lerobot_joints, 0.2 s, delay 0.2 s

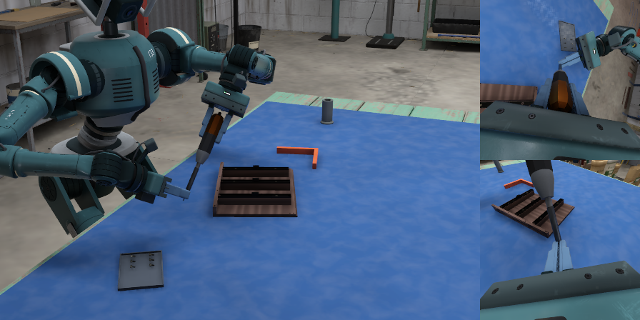R joints 46 68 -54 103 -58 46 -72, 488 -210 106, 32 81 -50, 95 -26 19, 2. L joints 87 11 -70 79 -81 74 11, 490 -107 225, -1 -61 -79, -82 -45 35, 32. Torso joints 289. Base. Camera 1478 -1224 747, -58 73 -37, 78 62 -1
{"right_j1.pos": 46.5, "right_j2.pos": 68.4, "right_j3.pos": -53.9, "right_j4.pos": 103.5, "right_j5.pos": -57.8, "right_j6.pos": 45.6, "right_j7.pos": -72.0, "right_grip.pos": 2, "left_j1.pos": 87.4, "left_j2.pos": 11.4, "left_j3.pos": -70.0, "left_j4.pos": 78.9, "left_j5.pos": -81.3, "left_j6.pos": 74.3, "left_j7.pos": 10.8, "left_grip.pos": 29, "t1.pos": 289.1, "forward.pos": 0.0, "left.pos": 0.0, "turn_left.pos": 0.0}

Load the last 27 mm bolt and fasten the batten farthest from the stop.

{"right_j1.pos": 46.5, "right_j2.pos": 68.4, "right_j3.pos": -54.0, "right_j4.pos": 103.7, "right_j5.pos": -57.9, "right_j6.pos": 45.4, "right_j7.pos": -71.8, "right_grip.pos": 8, "left_j1.pos": 87.4, "left_j2.pos": 11.4, "left_j3.pos": -70.0, "left_j4.pos": 78.8, "left_j5.pos": -81.1, "left_j6.pos": 74.4, "left_j7.pos": 10.8, "left_grip.pos": 0, "t1.pos": 289.2, "forward.pos": 0.1, "left.pos": 0.1, "turn_left.pos": 0.0}
